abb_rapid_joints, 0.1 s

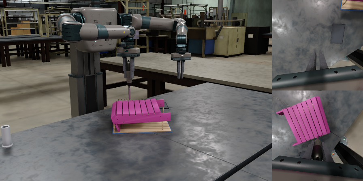R joints 85 30 -92 119 83 -88 -23, 498 -88 250, 0 1 -100, -92 -38 -1, 30. L joints 82 65 -100 116 80 -76 23, 505 379 181, 0 0 -100, -48 -88 0, 12. Torso joints 805. Base. Camera 1766 -1172 582, -72 65 -24, 67 74 -1
T_ROB_R: MoveAbsJ [84.6,30.2,-91.8,119.3,83.2,-87.9,-23.2], vmax, fine, tool0;
T_ROB_R: g_MoveTo 30.0;
T_ROB_L: MoveAbsJ [82.2,65.4,-99.8,115.9,79.5,-76.1,23.5], vmax, fine, tool0;
T_ROB_L: g_MoveTo 12.1;
Set_torso [805.3];
Set_base [0.0,0.0,0.0];

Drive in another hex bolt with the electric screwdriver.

T_ROB_R: MoveAbsJ [84.4,30.3,-92.1,119.3,82.9,-87.9,-23.1], vmax, fine, tool0;
T_ROB_R: g_MoveTo 0.3;
T_ROB_L: MoveAbsJ [82.2,65.4,-99.8,115.8,79.5,-76.1,23.4], vmax, fine, tool0;
Set_base [0.0,-0.1,0.0];
